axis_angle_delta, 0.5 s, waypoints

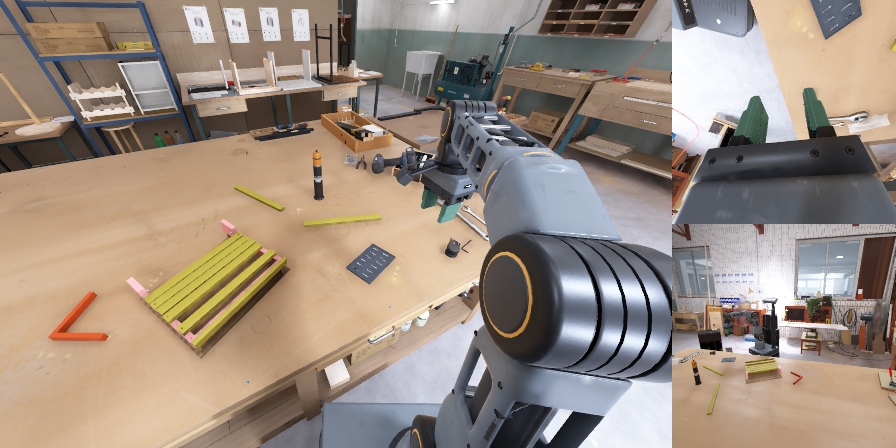R 466 -58 1056, 0 0 -100, 92 40 0, 46. Base. Camera 25 167 1383, 76 1 -65, 1 -100 0

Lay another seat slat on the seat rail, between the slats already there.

position: -0.2 -1.1 0.0; rotation: 0.00 0.03 -1.00 1.3
base: 0.0 0.0 15.6
